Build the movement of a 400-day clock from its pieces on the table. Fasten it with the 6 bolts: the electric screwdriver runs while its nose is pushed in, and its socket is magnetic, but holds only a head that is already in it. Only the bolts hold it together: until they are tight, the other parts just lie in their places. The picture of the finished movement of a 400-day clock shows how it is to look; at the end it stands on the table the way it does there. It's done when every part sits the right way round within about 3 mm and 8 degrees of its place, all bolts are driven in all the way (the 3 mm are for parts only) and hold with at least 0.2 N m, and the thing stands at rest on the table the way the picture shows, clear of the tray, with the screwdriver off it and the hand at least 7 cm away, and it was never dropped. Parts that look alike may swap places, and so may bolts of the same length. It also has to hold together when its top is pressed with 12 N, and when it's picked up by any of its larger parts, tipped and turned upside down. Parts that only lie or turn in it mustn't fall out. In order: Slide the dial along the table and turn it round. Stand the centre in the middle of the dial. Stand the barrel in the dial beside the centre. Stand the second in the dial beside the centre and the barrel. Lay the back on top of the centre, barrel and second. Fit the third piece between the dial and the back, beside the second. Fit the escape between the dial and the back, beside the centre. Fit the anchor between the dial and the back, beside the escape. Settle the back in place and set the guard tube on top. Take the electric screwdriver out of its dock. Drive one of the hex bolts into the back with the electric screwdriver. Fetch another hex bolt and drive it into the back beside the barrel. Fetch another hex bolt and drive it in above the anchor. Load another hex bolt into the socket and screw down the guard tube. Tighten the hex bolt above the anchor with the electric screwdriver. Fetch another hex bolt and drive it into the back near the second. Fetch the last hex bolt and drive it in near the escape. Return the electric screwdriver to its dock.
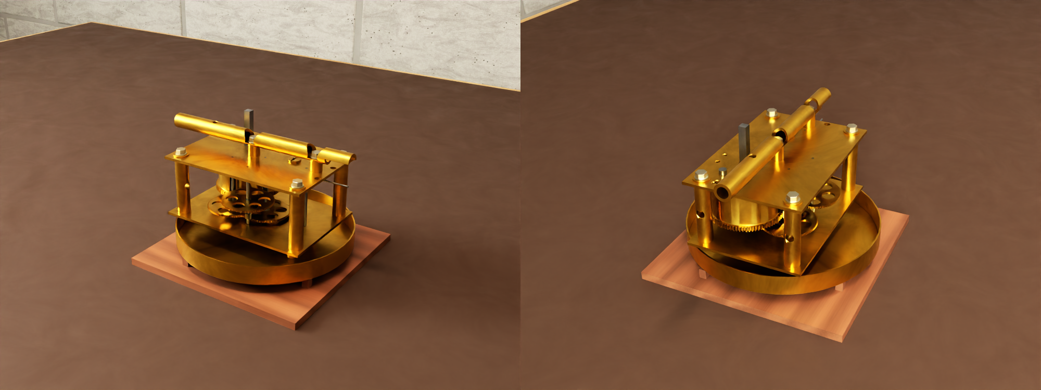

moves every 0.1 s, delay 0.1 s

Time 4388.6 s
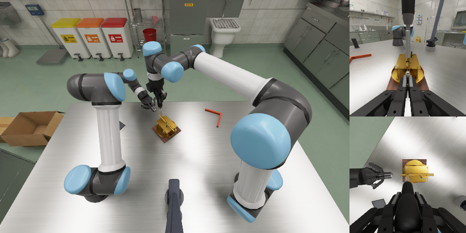C553 R479644387501600500564500423034 L466689404562521425423500436003

hold
hold
hold
hold
hold
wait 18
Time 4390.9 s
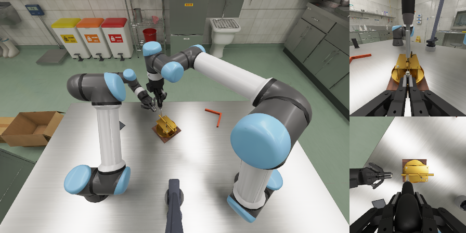C553 R479644387501600500564500423034 L466689404562521425423500436003

hold
hold
hold
hold
hold
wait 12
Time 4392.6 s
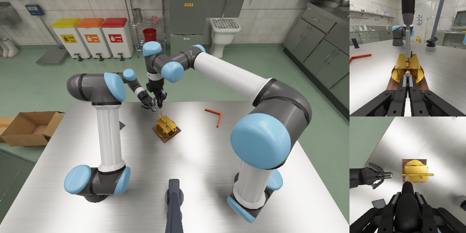C553 R479644387501600500564500423034 L466689404562521425423500436003

hold
hold
hold
hold
hold
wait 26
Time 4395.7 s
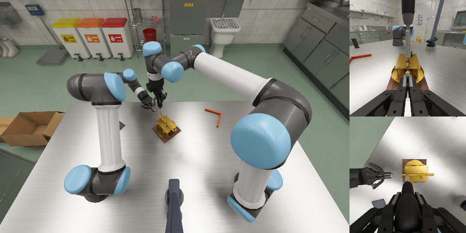C553 R479644387501600500564500423034 L466689404562521425423500436003

hold
hold
hold
hold
hold
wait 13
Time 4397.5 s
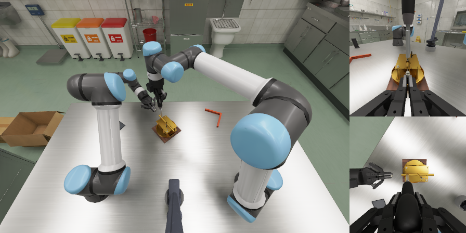C553 R479644387501600500564500423034 L466689404562521425423500436003

hold
hold
hold
hold
hold
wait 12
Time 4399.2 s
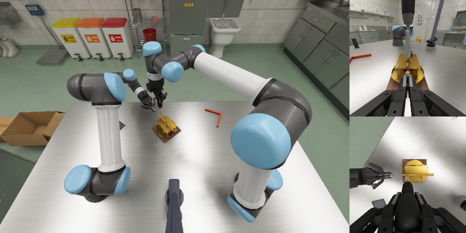C553 R479644387501600500564500423034 L466689404562521425423500436003

hold
hold
hold
hold
hold
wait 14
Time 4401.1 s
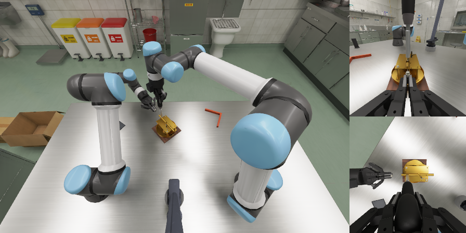C553 R479644387501600500564500423034 L466689404562521425423500436003

hold
hold
hold
hold
hold
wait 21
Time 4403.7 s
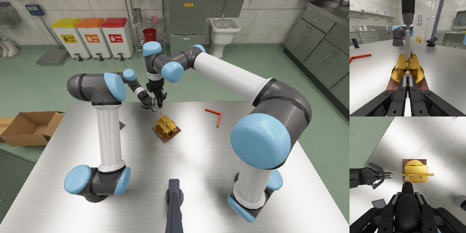C553 R479644387501600500564500423034 L466689404562521425423500436003

hold
hold
hold
hold
hold
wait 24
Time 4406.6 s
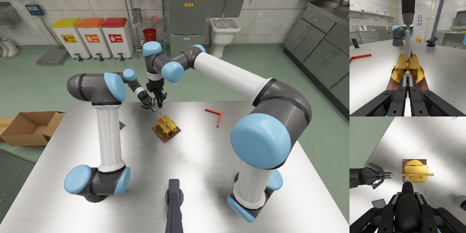C553 R479644387501600500564500423034 L466689404562521425423500436003

hold
hold
hold
hold
hold
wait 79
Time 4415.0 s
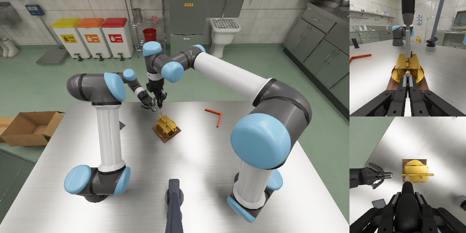C553 R479644387501600500564500423034 L466689404562521425423500436003

hold
hold
hold
hold
hold
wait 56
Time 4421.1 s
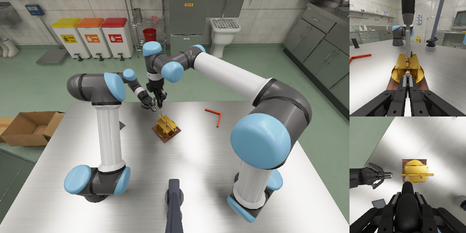C553 R479644387501600500564500423034 L466689404562521425423500436003

hold
hold
hold
hold
hold
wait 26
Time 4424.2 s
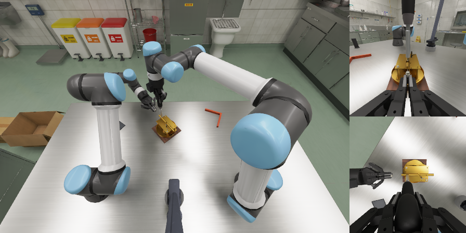C553 R479644387501600500564500423034 L466689404562521425423500436003

hold
hold
hold
hold
hold
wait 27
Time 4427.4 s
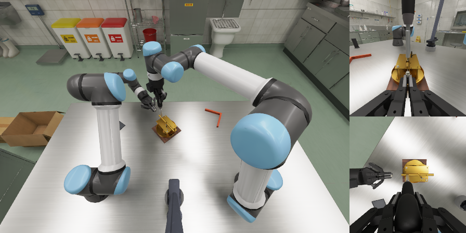C553 R479644387501600500564500423034 L466689404562521425423500436003

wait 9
R500502500
R501507501500500501500
R501507501
hold
R500499500
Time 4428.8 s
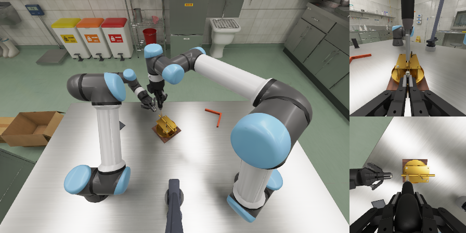C553 R479646387500600500564500423034 L466689404562521425423500436003

R500499500
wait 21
R499499499
R498499498501500499500
hold
hold
hold
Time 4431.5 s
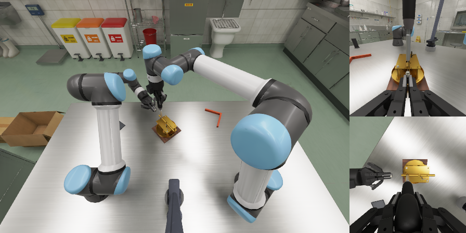C553 R479646387501600501564500423034 L466689404562521425423500436003

hold
hold
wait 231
R500500500
R500501500
R500502500
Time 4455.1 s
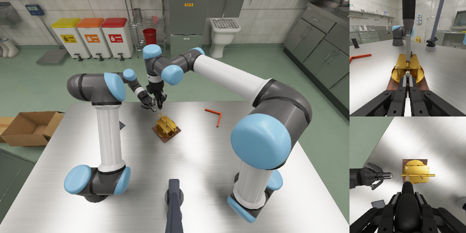C553 R479647387501600501564500423034 L466689404562521425423500436003

R500502500
R500501500
R500501500
hold
hold
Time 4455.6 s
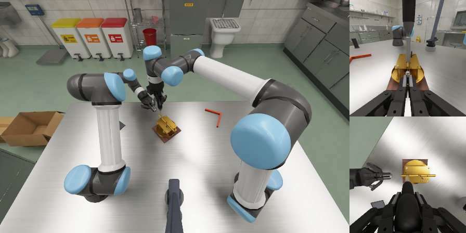C553 R479648387501600501564500423034 L466689404562521425423500436003

hold
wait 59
R500500500
hold
R500500500
R500500500
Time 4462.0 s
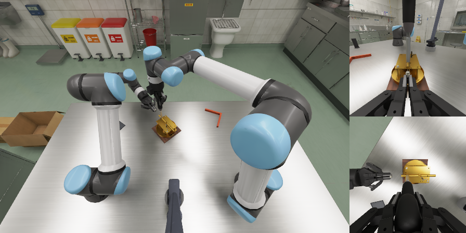C553 R479648387501600501564500423034 L466689404562521425423500436003

hold
hold
hold
hold
hold
hold
hold
hold
hold
hold
hold
hold
hold
hold
hold
hold
hold
hold
hold
hold
hold
hold
hold
hold
hold
hold
hold
hold
R500500500
hold
R500501500
R500502500
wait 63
R500502500
R500503500
hold
hold
hold
hold
hold
hold
hold
hold
hold
hold
hold
hold
hold
hold
hold
hold
hold
hold
hold
hold
hold
hold
hold
hold
hold
hold
hold
hold
hold
hold
hold
hold
hold
hold
hold
hold
R500503500
hold
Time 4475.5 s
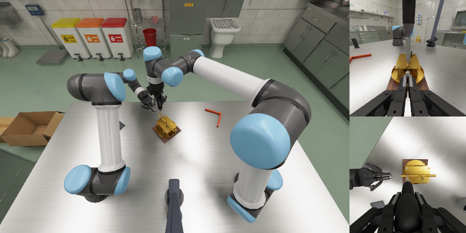C553 R479649387501600501564500423034 L466689404562521425423500436003

hold
hold
hold
hold
hold
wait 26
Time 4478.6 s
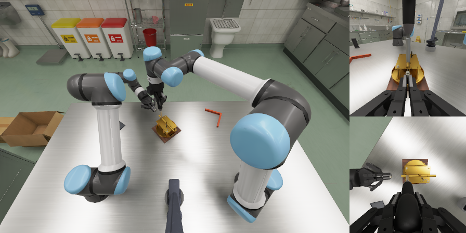C553 R479649387501600501564500423034 L466689404562521425423500436003

R500503500
R500504500
hold
hold
hold
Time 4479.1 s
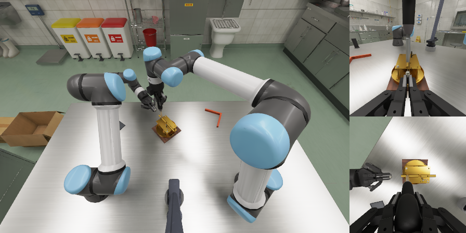C553 R479649387501600501564500423034 L466689404562521425423500436003

hold
hold
hold
hold
hold
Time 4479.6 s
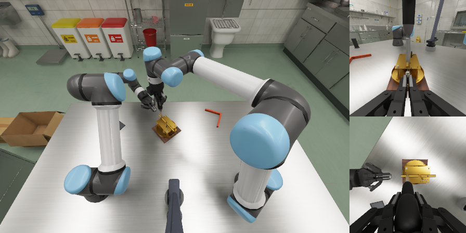C553 R479649387501600501564500423034 L466689404562521425423500436003

hold
hold
hold
hold
hold
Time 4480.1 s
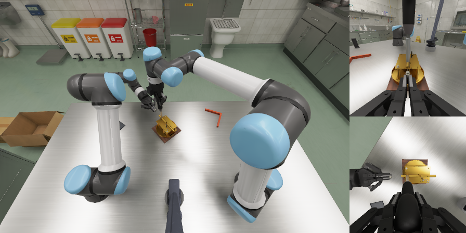C553 R479649387501600501564500423034 L466689404562521425423500436003

hold
hold
hold
hold
hold
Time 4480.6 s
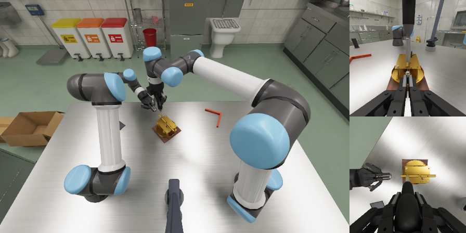C553 R479649387501600501564500423034 L466689404562521425423500436003

hold
hold
hold
hold
hold
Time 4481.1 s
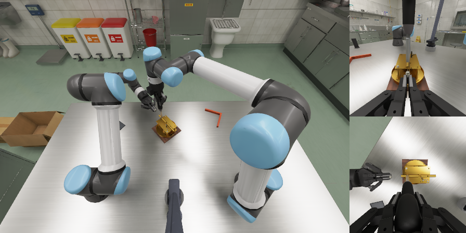C553 R479649387501600501564500423034 L466689404562521425423500436003

hold
hold
hold
hold
hold
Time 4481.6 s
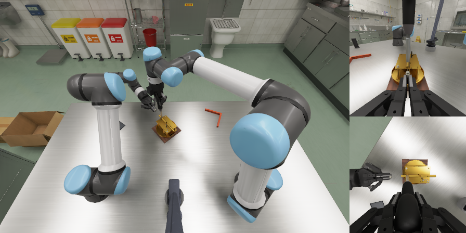C553 R479649387501600501564500423034 L466689404562521425423500436003

hold
hold
hold
hold
hold
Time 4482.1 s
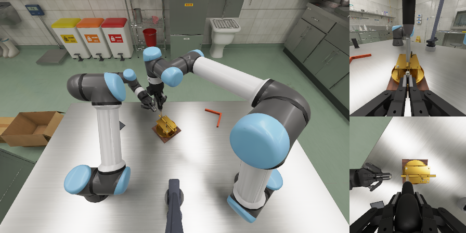C553 R479649387501600501564500423034 L466689404562521425423500436003

hold
hold
hold
hold
hold
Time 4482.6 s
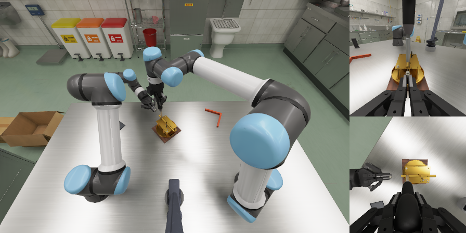C553 R479649387501600501564500423034 L466689404562521425423500436003

hold
hold
hold
hold
hold
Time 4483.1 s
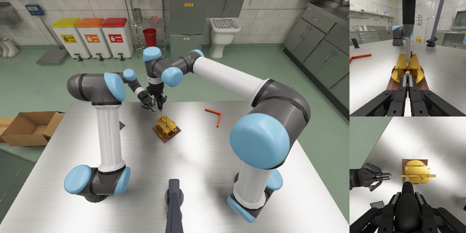C553 R479649387501600501564500423034 L466689404562521425423500436003

hold
hold
hold
hold
hold
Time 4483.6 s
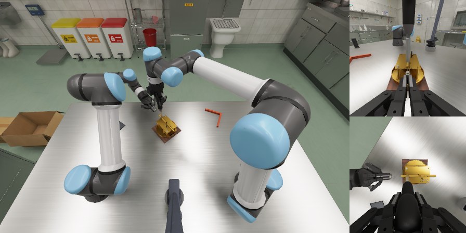C553 R479649387501600501564500423034 L466689404562521425423500436003

hold
hold
hold
hold
hold
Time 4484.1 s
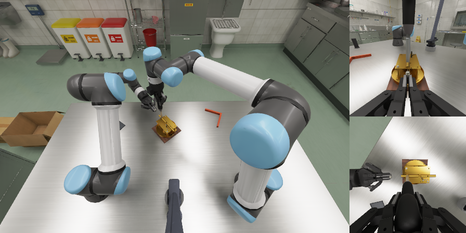C553 R479649387501600501564500423034 L466689404562521425423500436003

hold
hold
hold
hold
hold
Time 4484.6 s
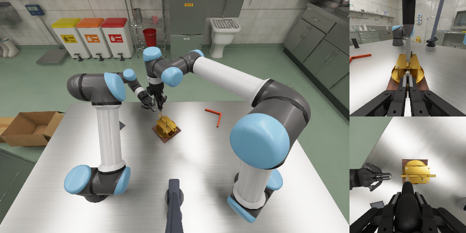C553 R479649387501600501564500423034 L466689404562521425423500436003

hold
hold
hold
hold
hold
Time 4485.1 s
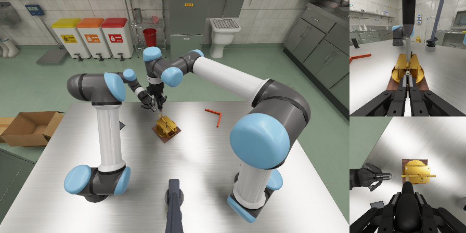C553 R479649387501600501564500423034 L466689404562521425423500436003

hold
hold
hold
hold
hold
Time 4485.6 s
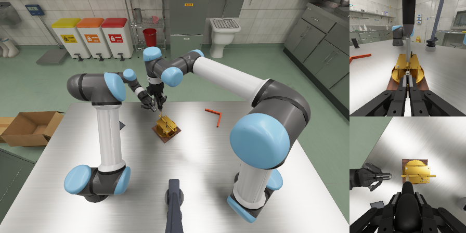C553 R479649387501600501564500423034 L466689404562521425423500436003

hold
hold
hold
hold
R500504500
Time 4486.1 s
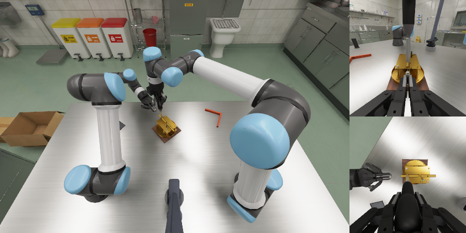C553 R479649387501600501564500423034 L466689404562521425423500436003

hold
hold
hold
hold
hold
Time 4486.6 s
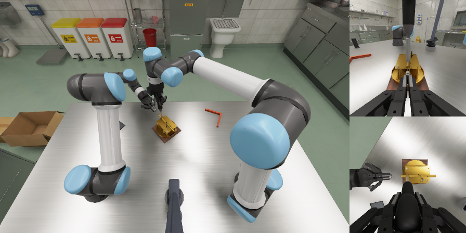C553 R479649387501600501564500423034 L466689404562521425423500436003

hold
hold
hold
hold
hold
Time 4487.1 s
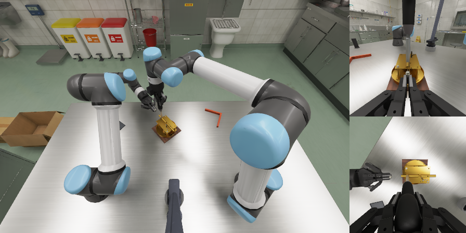C553 R479649387501600501564500423034 L466689404562521425423500436003

hold
hold
hold
hold
hold
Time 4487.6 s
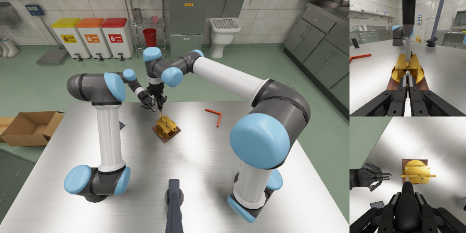C553 R479649387501600501564500423034 L466689404562521425423500436003

hold
hold
hold
hold
hold
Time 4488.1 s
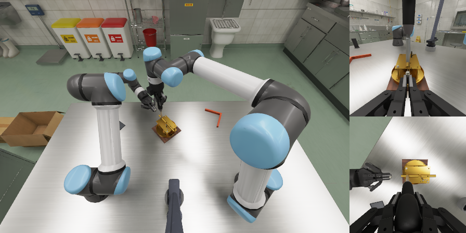C553 R479649387501600501564500423034 L466689404562521425423500436003

hold
hold
hold
hold
hold
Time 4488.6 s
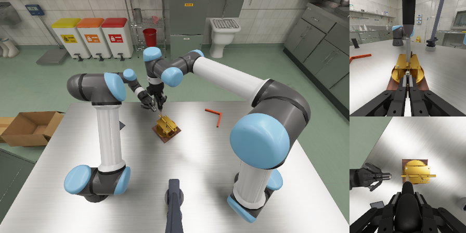C553 R479649387501600501564500423034 L466689404562521425423500436003

hold
hold
hold
hold
hold
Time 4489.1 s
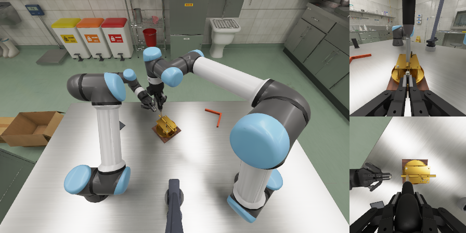C553 R479649387501600501564500423034 L466689404562521425423500436003

hold
hold
hold
R499504500
hold
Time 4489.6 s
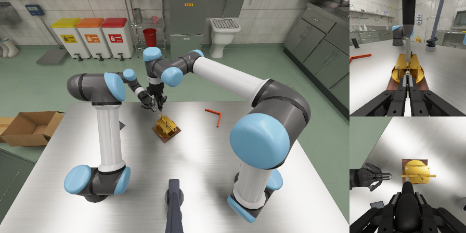C553 R479649387501600501564500423034 L466689404562521425423500436003

hold
R500504500
hold
hold
hold
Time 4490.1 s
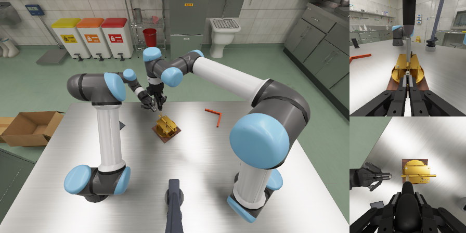C553 R479649387501600501564500423034 L466689404562521425423500436003

hold
hold
hold
hold
hold
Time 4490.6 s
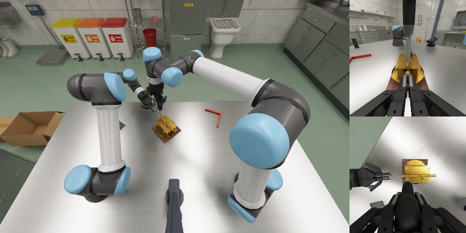C553 R479649387501600501564500423034 L466689404562521425423500436003

hold
hold
hold
hold
hold
